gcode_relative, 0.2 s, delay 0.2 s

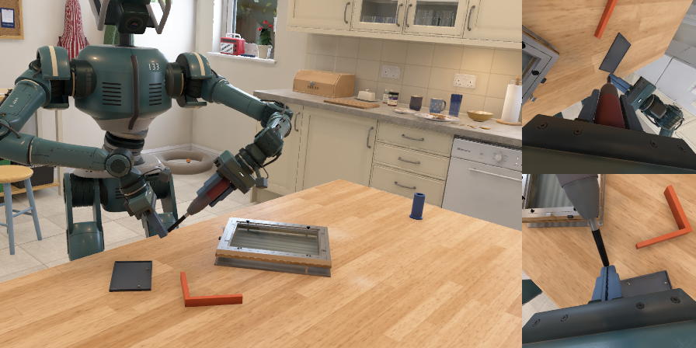R 460 -14 95, 17 47 -87, 94 -34 0, 1. L 499 91 192, -24 -67 -71, 8 -74 67, 35. Base. Camera 1623 -395 614, -84 47 -28, 47 88 7

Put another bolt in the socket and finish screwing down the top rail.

T1 G91 G1 X0.0 Y0.0 Z0.0 A0.0 B0.0 C0.0 S0.0
T2 G91 G1 X0.4 Y0.1 Z-0.2 A-1.6 B-5.2 C-5.6 S0.7
